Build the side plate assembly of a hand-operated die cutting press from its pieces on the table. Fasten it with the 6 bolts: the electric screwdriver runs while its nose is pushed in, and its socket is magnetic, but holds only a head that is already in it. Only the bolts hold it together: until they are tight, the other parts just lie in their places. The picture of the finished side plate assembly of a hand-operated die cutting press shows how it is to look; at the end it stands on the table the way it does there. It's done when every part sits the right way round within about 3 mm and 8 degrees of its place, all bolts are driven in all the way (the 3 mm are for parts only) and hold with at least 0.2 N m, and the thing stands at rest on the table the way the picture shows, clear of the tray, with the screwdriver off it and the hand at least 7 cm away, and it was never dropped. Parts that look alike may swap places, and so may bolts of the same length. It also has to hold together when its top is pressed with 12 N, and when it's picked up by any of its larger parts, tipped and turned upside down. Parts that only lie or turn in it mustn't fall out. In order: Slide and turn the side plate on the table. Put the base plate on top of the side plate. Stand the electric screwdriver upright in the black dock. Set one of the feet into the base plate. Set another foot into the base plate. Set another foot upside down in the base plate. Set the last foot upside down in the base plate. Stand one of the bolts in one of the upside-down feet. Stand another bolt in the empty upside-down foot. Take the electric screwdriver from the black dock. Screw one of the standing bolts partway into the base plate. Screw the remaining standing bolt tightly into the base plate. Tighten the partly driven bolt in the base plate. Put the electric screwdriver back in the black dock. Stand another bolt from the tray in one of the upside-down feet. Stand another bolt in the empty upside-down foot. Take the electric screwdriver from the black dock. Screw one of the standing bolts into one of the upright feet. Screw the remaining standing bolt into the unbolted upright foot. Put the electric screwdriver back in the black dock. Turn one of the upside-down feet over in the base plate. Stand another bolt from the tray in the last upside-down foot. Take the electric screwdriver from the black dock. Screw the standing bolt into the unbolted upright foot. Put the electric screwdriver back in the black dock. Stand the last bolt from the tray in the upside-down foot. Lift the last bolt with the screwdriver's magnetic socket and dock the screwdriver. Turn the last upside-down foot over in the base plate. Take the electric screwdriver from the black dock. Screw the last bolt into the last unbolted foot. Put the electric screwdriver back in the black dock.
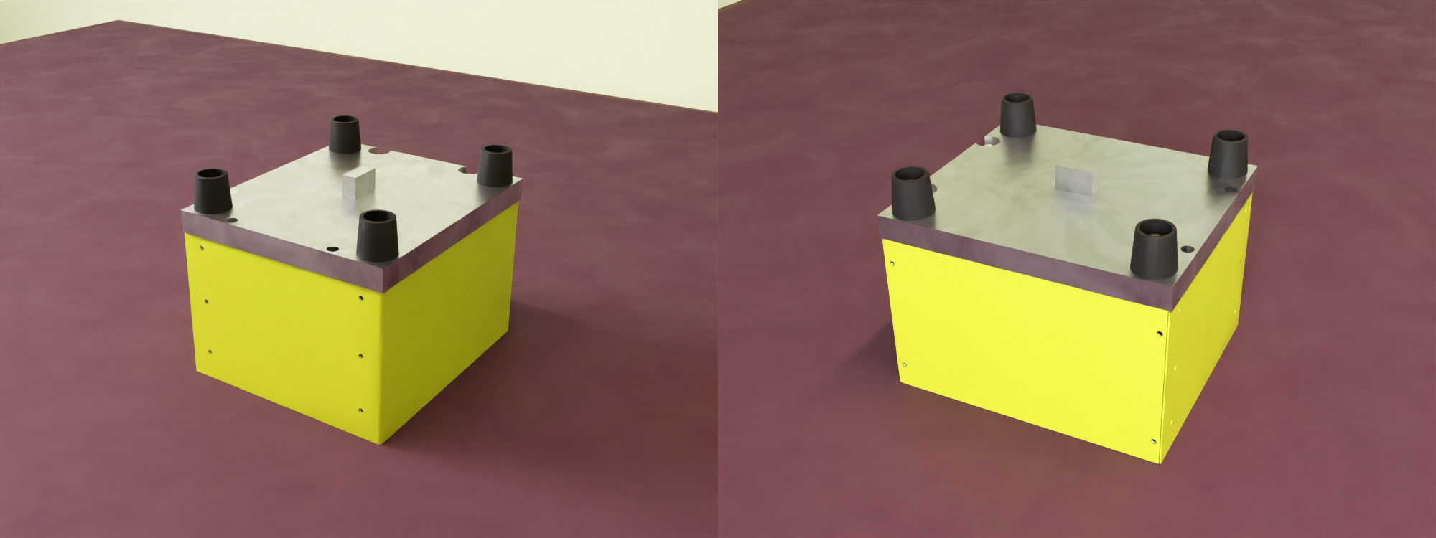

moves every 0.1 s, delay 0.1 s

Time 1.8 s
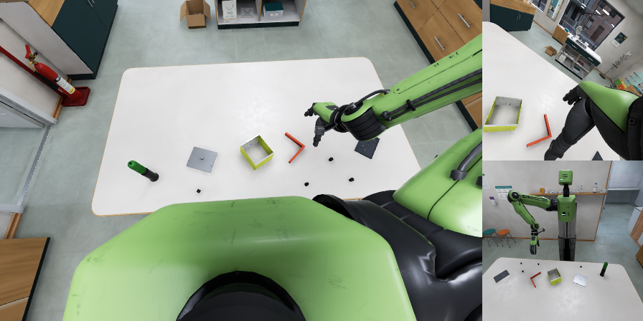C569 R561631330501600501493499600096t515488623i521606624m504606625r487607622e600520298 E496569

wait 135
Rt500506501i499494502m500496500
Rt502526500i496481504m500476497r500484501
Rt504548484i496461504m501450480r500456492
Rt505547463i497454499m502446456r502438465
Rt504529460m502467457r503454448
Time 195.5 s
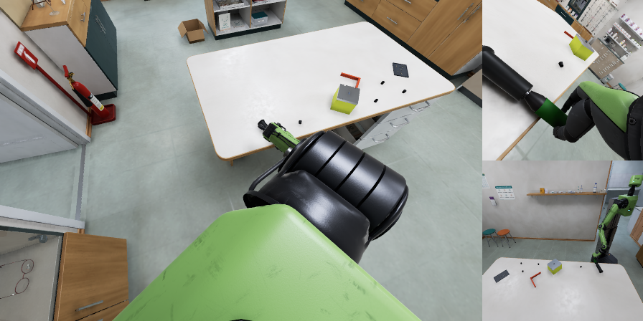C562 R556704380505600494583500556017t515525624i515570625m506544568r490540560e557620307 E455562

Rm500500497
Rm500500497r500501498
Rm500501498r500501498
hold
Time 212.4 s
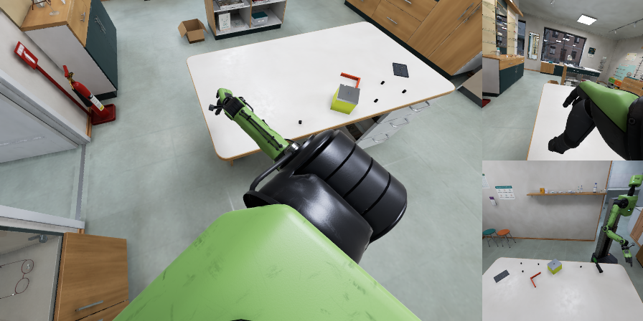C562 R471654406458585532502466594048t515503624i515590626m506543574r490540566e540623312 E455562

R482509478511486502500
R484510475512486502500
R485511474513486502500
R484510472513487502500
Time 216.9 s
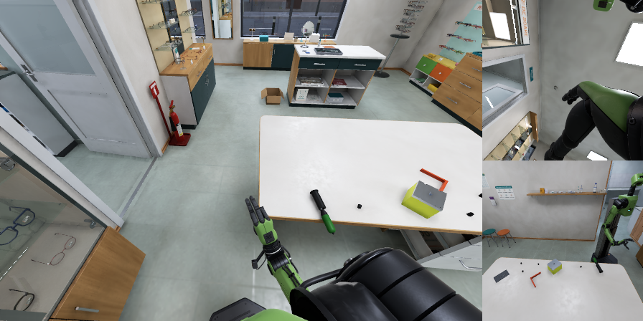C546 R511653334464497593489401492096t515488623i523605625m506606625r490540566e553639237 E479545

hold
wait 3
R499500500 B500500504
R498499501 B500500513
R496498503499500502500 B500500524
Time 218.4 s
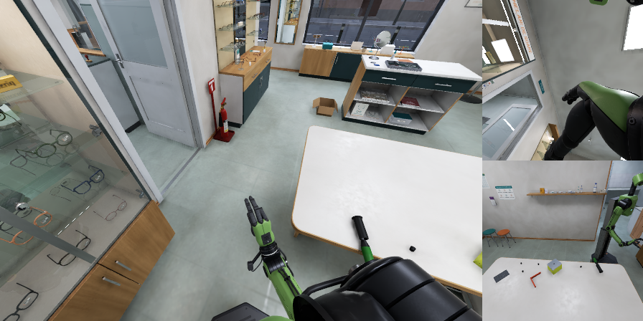C545 R508652336464497593497400495096t515488623i523605625m506606625r490540566e549640237 E480545

R497500502 B500500581
R497500501500500501500 B500500583
B500500582
B500500579
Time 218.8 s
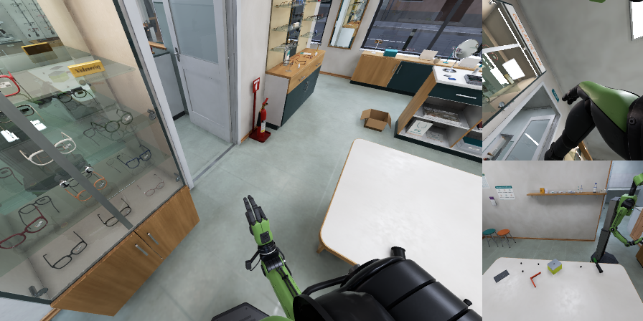C545 R507652337463496593499400496096t515488623i523605625m506606625r490540566e547640238 E480545

R501500499 B500500576
R502500499500500499500 B500500572
R503500499 B500500567
R504500498500500498500 B500500559
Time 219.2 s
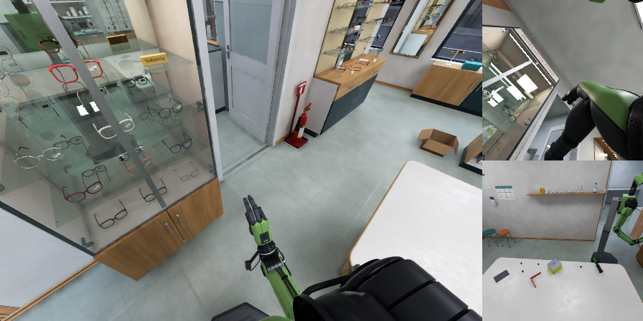C545 R507652337463497593499400496096t515488623i523605625m506606625r490540566e548640238 E480545

R504500498501500498500 B500500551
R505500497501501497500 B500500543
R505500497501501497500 B500500534
R506501497501500497500 B500500524
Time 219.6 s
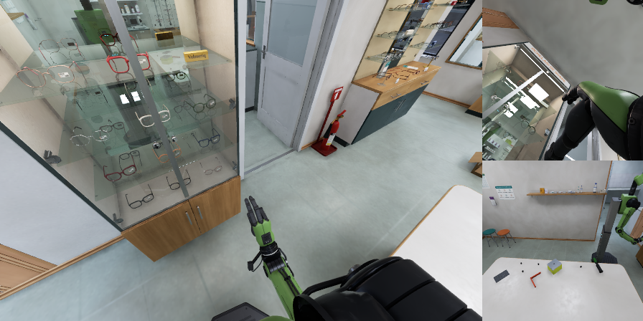C545 R508652336464497593496400495096t515488623i523605625m506606625r490540566e550640237 E480545

R506501497501500497500 B500500514
R506502497501501497500 B499500505
R505502496501501497500 B492500500
R504501497501501498500 B481500499
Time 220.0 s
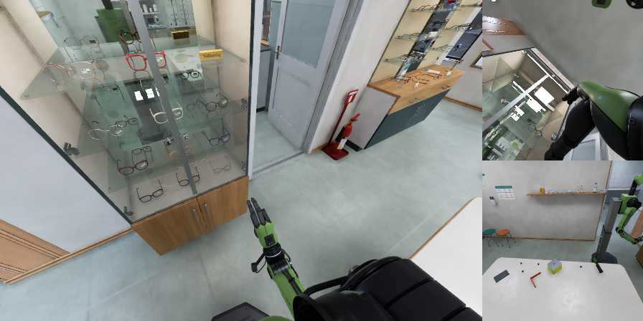C545 R511653335464497593491401494096t515488623i523605625m506606625r490540566e552639236 E480545

R503500496501500499500 B470500499
B461500500
B452500500
B444500500
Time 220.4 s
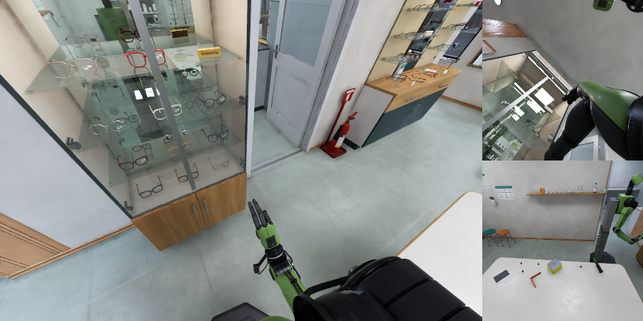C546 R512654334465497594489401493096t515488623i523605625m506606625r490540566e553639235 E480545

B438500500
B434500501
B432500501
B432500501
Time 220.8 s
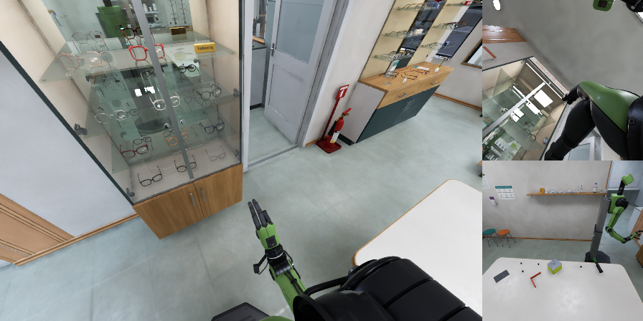C545 R512653334465497594489401493096t515488623i523605625m506606625r490540566e553639236 E480545

B434500501
B438500501
R500500501 B443500500
B450500500
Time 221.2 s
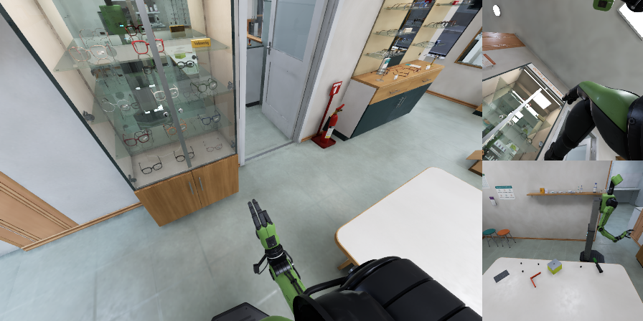C545 R512653334465497594489401493096t515488623i523605625m506606625r490540566e553639236 E480545

B459500500
B469500500
B480500500
B490500500
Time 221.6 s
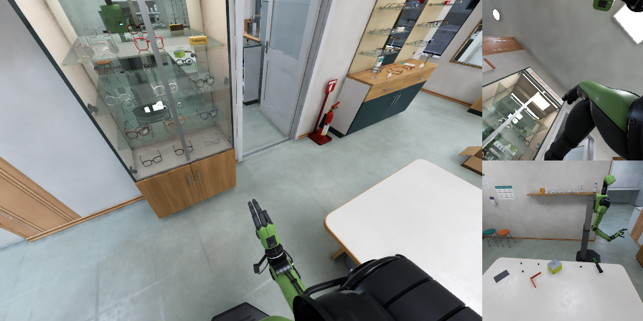C545 R512653335465497594489401493096t515488623i523605625m506606625r490540566e553639237 E480545

B498500497
R500501501500500499500 B501500490
R502502499501501498500 B501500481
R505502496 B500500471
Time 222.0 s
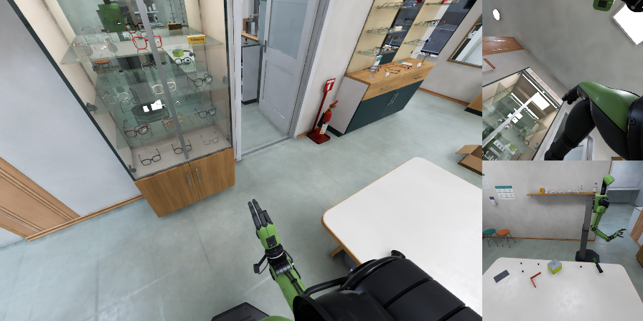C545 R512653334465497594489401493096t515488623i523605625m506606625r490540566e554639236 E480545

R506502495502501498500 B500500462
R506503495502501498500 B500500455
R505504497501501498500 B500500448
R504503497501501498500 B500500441
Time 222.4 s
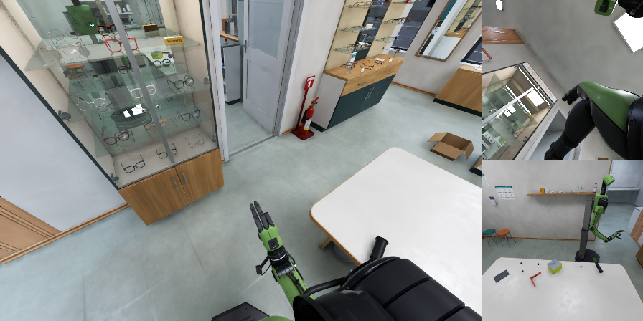C545 R514654333466496594486402490096t515488623i523605625m506606625r490540566e555639236 E480545

R505502496501501498500 B500500435
R505503496501501498500 B500500430
R504503497 B500500425
R503502498501500499500 B500500421
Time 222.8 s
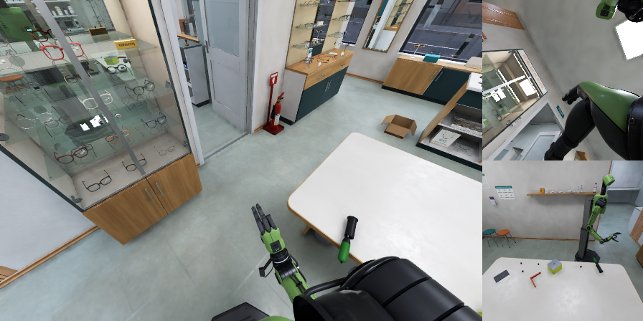C545 R516656331467496594482402489096t515488623i523605625m506606625r490540566e557638235 E480545

R503502498501501499500 B500500419
R502502498501501499500 B500500417
R501501498 B500500416
R501500499 B500500416
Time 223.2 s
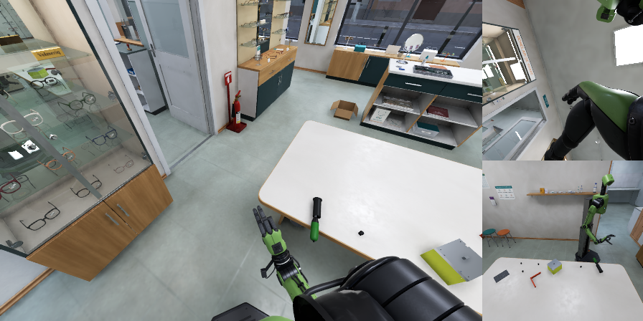C545 R518657330467495594480403488096t515488623i523605625m506606625r490540566e557638235 E480545

B500500417
R499500500500500500500 B500500420
R498499501 B500500423
R498498501 B500500427
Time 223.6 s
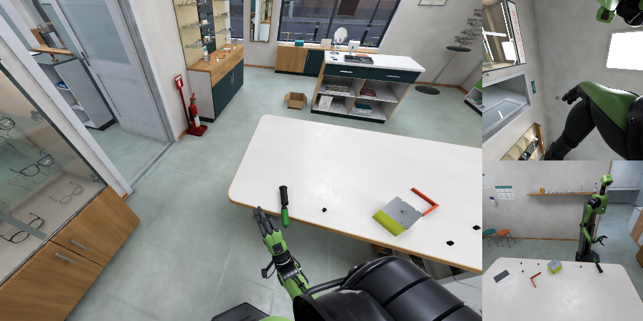C545 R518657330467495594480403488096t515488623i523605625m506606625r490540566e557638235 E480545

R497498502499500501500 B500500431
R497499502 B500500437
R496498502499499501500 B500500444
R496497503499499502500 B500500451
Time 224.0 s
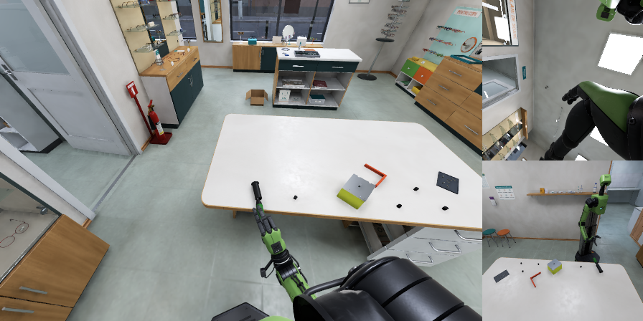C545 R517656331467495594481402489096t515488623i523605625m506606625r490540566e557638235 E480545

R495497503499499502500 B500500458
R495497504499499502500 B500500466
R495497504498499502500 B500500475
R494497504498499502500 B500500484
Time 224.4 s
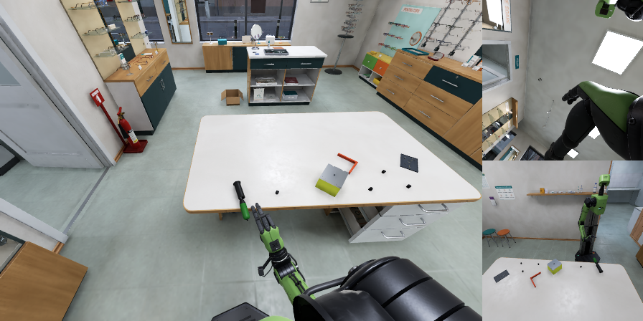C545 R515655332466496594484402490096t515488623i523605625m506606625r490540566e556639236 E480545

R494497503499500502500 B500500492
R494497503499500502500
R495497503499499502500
R497498502
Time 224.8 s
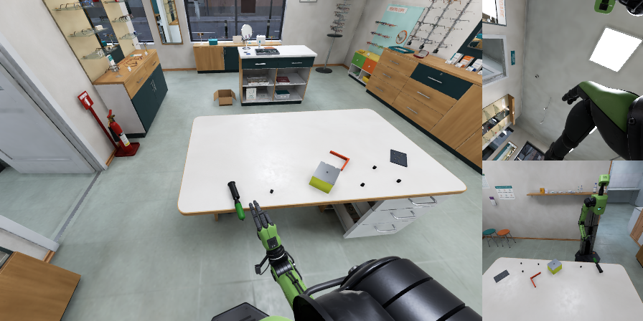C545 R513654334465497594487401492096t515488623i523605625m506606625r490540566e554639236 E480545

R499499501500500501500
hold
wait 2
R500500500
hold
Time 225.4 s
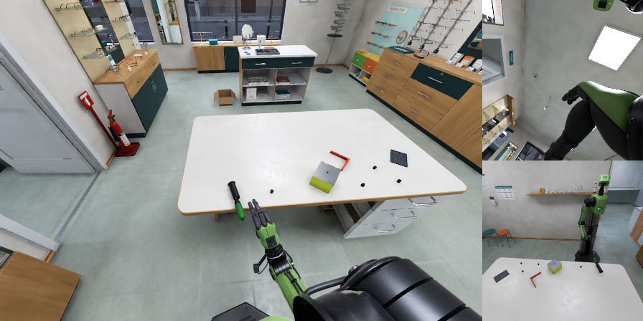C545 R512653334465497594489401492096t515488623i523605625m506606625r490540566e553639236 E480545

hold
R500501500
R500505500e500505500
R500510500e500511500
R500516500e500517499
R500520500e500522499
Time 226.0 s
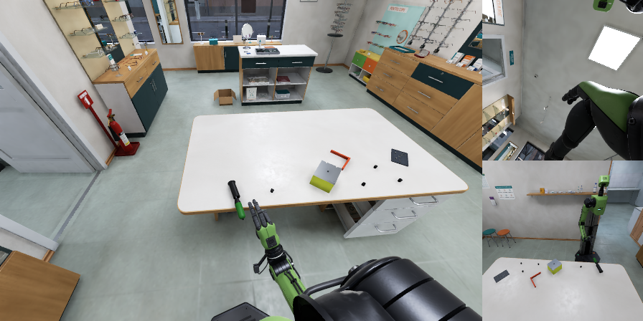C545 R512654334465497594489401492096t515488623i523605625m506606625r490540566e553638236 E480545

R500525500e500526499
R500529500e500530499
R499532500e501534499
R499534500e502539497
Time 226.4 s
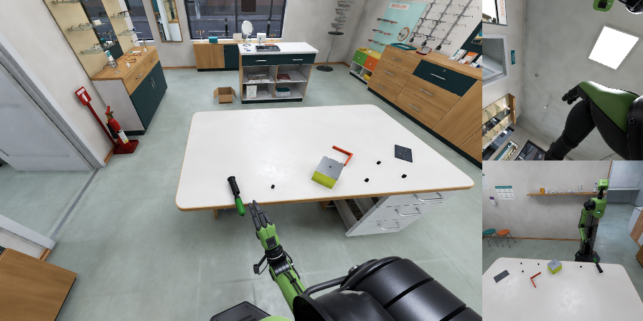C545 R512655334465497594489401493096t515488623i523605625m506606625r490540566e553638237 E480545

R499536500e504545496
R499537500e505550493
R499537501e507555491
R499536501e509559488
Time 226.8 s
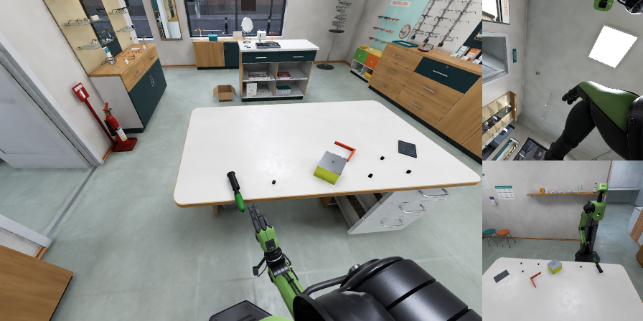C545 R512660334466498594490401494096t515488623i523605625m506606625r490540566e551639239 E480545

R499534501e511562485
R498532501e513564482
R498528501e514564480
R498524501e515562479
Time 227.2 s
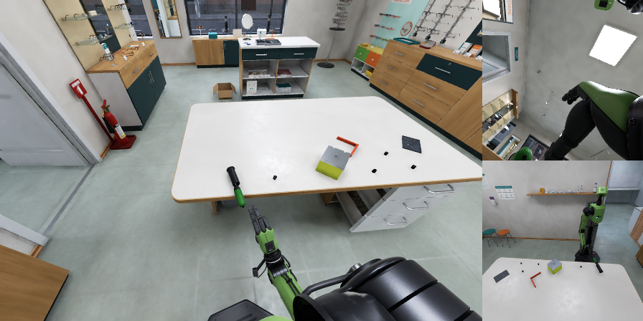C545 R513664334467498594490401495096t515488623i523605625m506606625r490540566e549639241 E480545

R498519501e516558478
R499514501e515552479
R499508501e514543481
Re512534483
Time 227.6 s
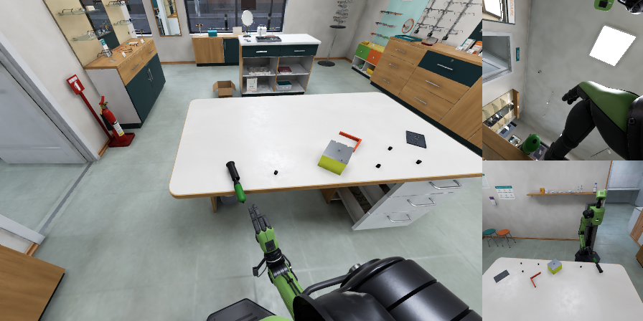C545 R513661334466498594489401494096t515488623i523605625m506606625r490540566e550639240 E480545

Re509525487
R499500500e506516492
hold
hold
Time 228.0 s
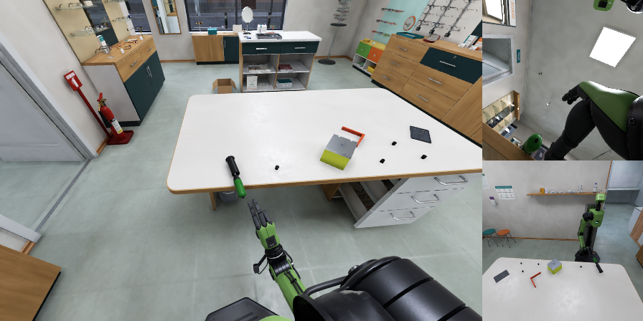C545 R512653334465497594489401493096t515488623i523605625m506606625r490540566e553639236 E480545

R500501501t500511502i500493501m500492501
R499503504i500487501m500487501
R497505507500500501500t500509501m500488500
R494506512500501502500t500505500m500496499
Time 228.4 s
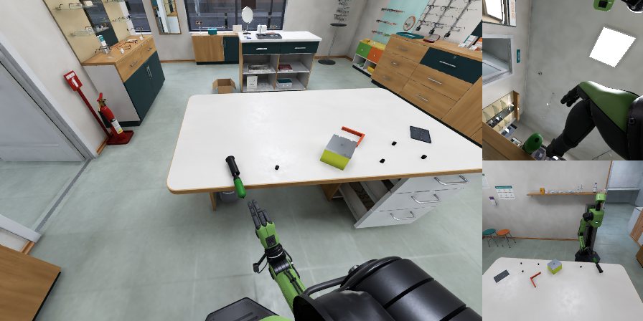C545 R512654335465497594489401492083t515497624i523594627m506596626r490540566e553639237 E480545

R491507515t500504500m500496500
R490507518499501502500i500501500m500498500
R489508518499501502500t500510501i500496500m500494500r500500498
R489507517499501502500t501517500i500491500m500491499r500500497
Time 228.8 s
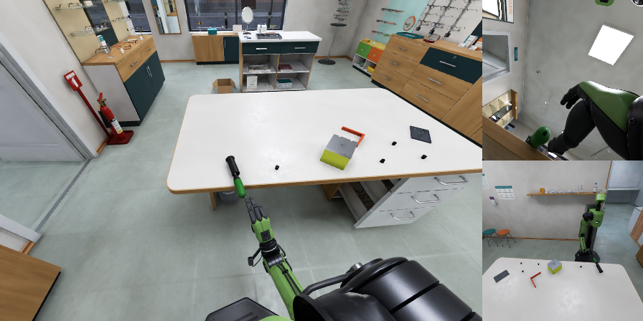C545 R508657342466496594492401493074t515502625i523592626m506591625r490540566e548641243 E480545

R490506514499501502500t501518499i500491500m500491499r500500497
R492504510t500493499i500503499m500503500r500500502
R495503506499500501500i500506500
Rr500500502
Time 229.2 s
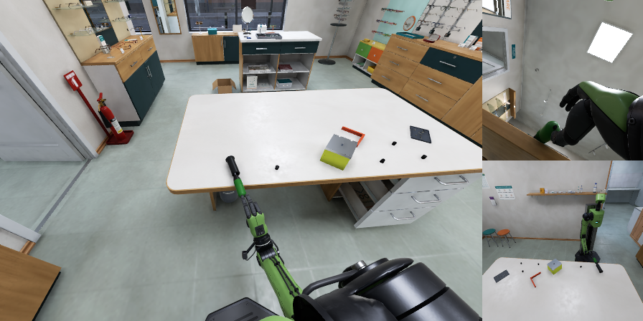C545 R504659347468496595495400494060t516512625i523587625m506586625r490540565e543641251 E480545

hold
hold
hold
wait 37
R499500502500501499500
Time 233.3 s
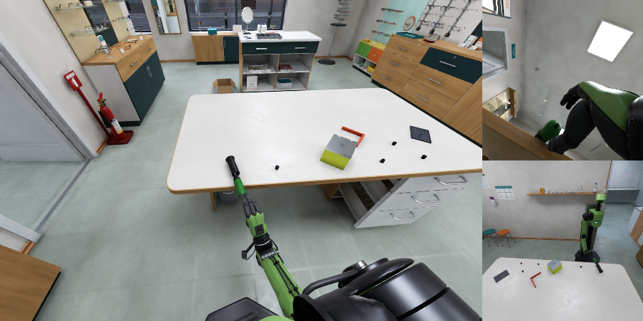C545 R504659348467496594495400495072t515503624i523590626m506590625r490540566e542641251 E480545

R498501504500502498500
R497501507501503497500
R497501510501503497500
R496501512501503497500
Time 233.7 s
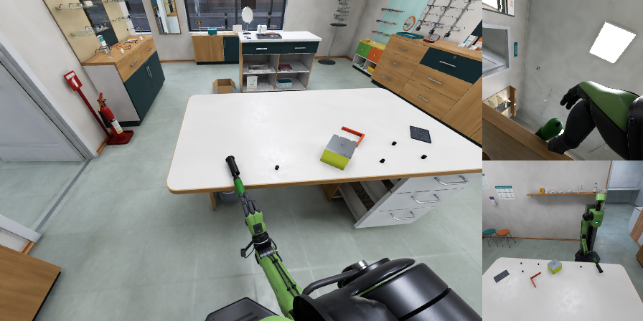C545 R504660350470497595492401494072t515503624i523590626m506590625r490540566e541641253 E480545

R496501513500502497500
R496500513
R497499513
R497499513500500500500
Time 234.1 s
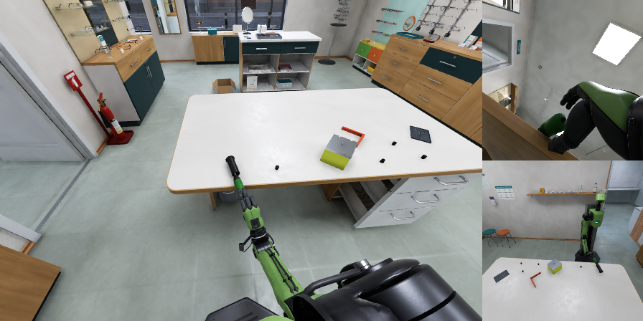C545 R502660355473497596489401494072t515503624i523590626m506590625r490540566e539641258 E480545

R496499511
R496499510
R497500509
R497500507
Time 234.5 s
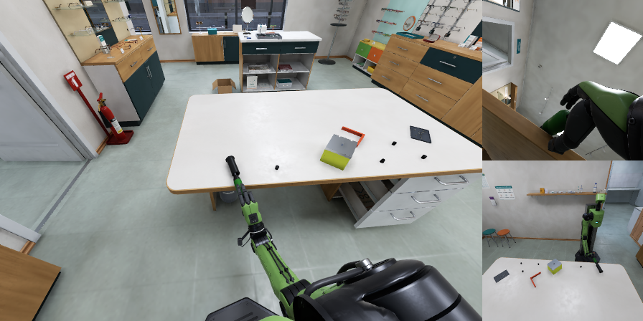C545 R501659360473497596489401494072t515503624i523590626m506590625r490540566e537640263 E480545

R498500506
R498500506
R499501505
R499501503500500500500
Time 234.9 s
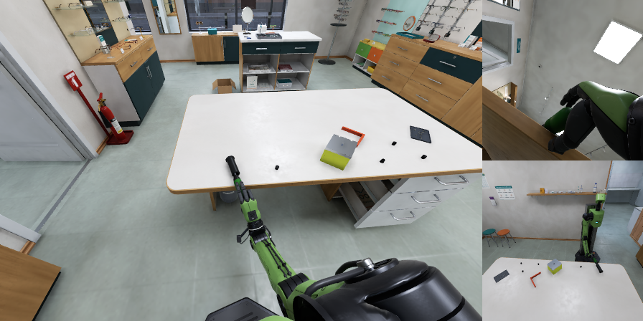C545 R500660363473497596489401494072t515503624i523590626m506590625r490540566e536640266 E480545

hold
R499500500
hold
hold
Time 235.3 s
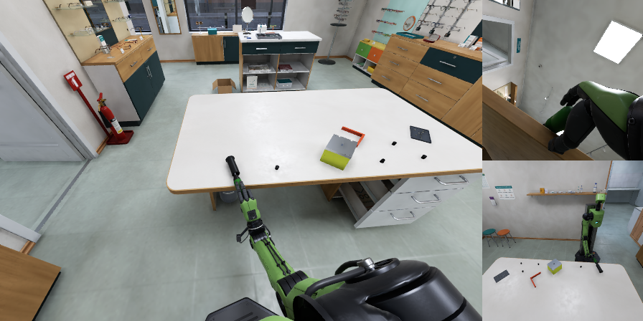C545 R500660363473497596489401494072t515503624i523590626m506590625r490540566e536640268 E480545

hold
Rt500505500i500498499m500497500
Rt500507500i500496499m500495500
Ri500495500
Rt500505500i500493500m500495500
Rt500505500m500495500
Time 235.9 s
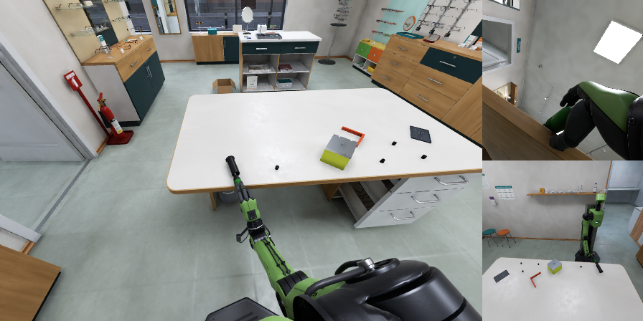C545 R500660363473497596489401494061t515509624i523586625m506585625r490540566e536640268 E480545

Ri500495500m500495500
Rt500504500i500495500m500495500
Rt500504500i500495500m501495500
Rt500504500i500495500m501495500
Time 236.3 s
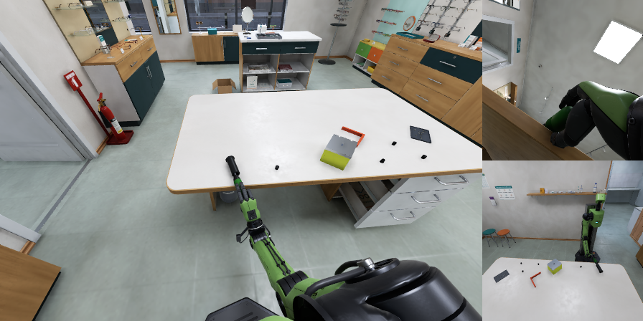C545 R500660363473497596489401494049t515514624i523578625m506579625r490540566e536640268 E480545

Rt500504500i500496500m500495500
Rt500504500i500496500m500495500
Rt500504500i500496500m500495500
Rt500504500i500496500m500495500
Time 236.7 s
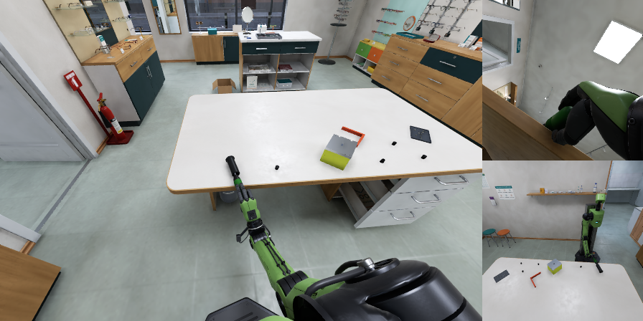C545 R500660363473497596489401494038t515519624i523573625m506572625r490540566e536640268 E480545

Rt500504500i500496500m500495500
Rt499504500i500496500m500501500
Rt499499500i500496500m500501500
Rt500504499i500499500m500497499
Rt501516496i499493498m499490497r500500498
Rt503528491i499488496m499485495r500500497
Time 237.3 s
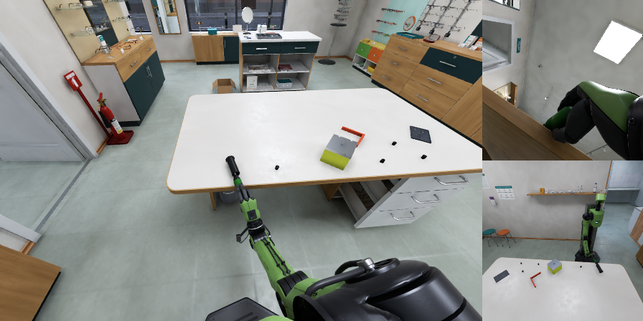C545 R500660363473497596489401494033t515522624i523569625m506570625r490540566e536640268 E480545

Rt503532489i498485495m499484494r500500497
Rr500500497
Rr500500497
Rr500500497
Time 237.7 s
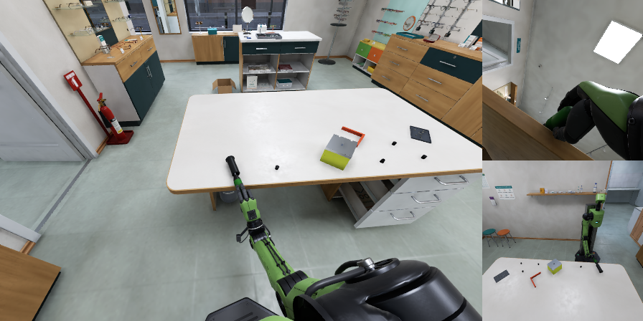C545 R500660363473497596489401494029t516524624i523568625m505568625r490540562e536640268 E480545

Ri499485496r500501497
Rr500501497
Rr500501497
Rr500501498
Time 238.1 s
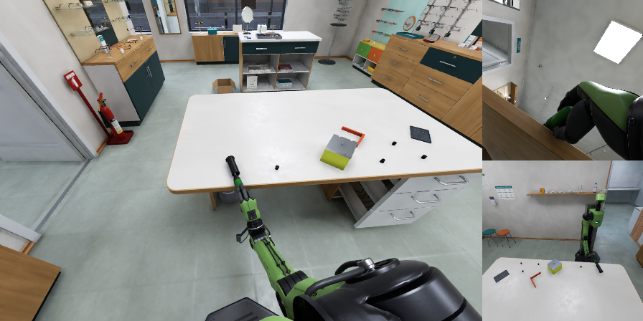C545 R500660363473497596489401494028t516524624i524567625m505568625r490541559e536640268 E480545

hold
Rr500501499
Rr500501499
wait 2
R500499500
R500498500499500499500
R500496500497500499500
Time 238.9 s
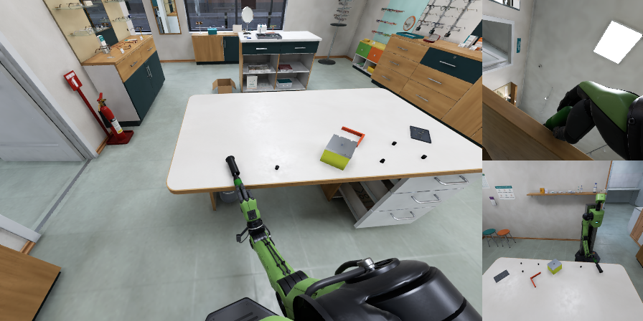C545 R500660363473497596489401494028t516524624i524567625m505568625r490543556e536640268 E480545

R500494500496500498500i497485495
R500492500496500498500
R499490501495500498500
R499489501495500498500
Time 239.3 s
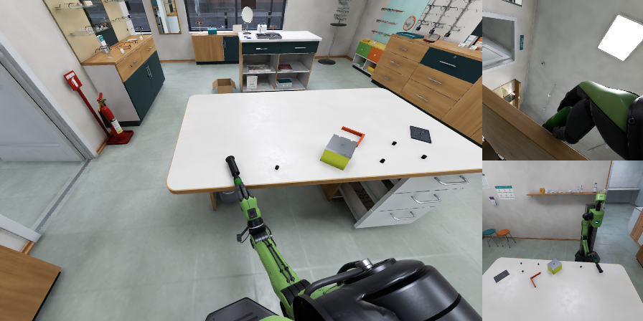C545 R500658364473503596486401500028t516524624i523567625m505568625r490543556e538641262 E480545

R500489501495500498500t502531489
R501490501495500498500
R500490501495500498500
R500490501495500499500
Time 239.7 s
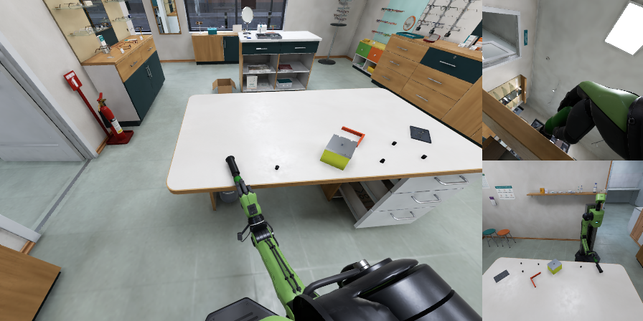C545 R500654364473512596483402508028t515524624i523567625m505568625r490543556e541641256 E480545

R499488502496500499500
R499487502497500499500i499488497m501488496
R499487502497500499500i499490497m501490496
R500490502498500499500
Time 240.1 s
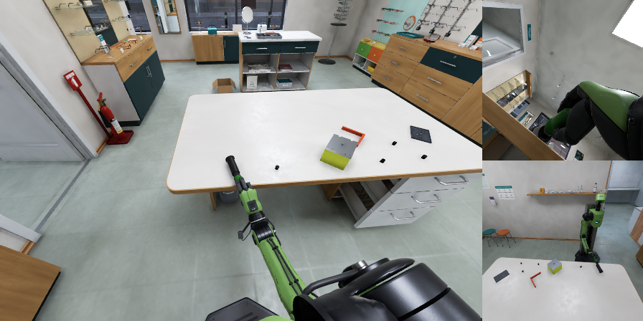C546 R499652365473521594480403516029t515521624i523564624m506565624r490543556e543641252 E480545

R500492501
R500494501500500500500m499490496
hold
Rt504535488
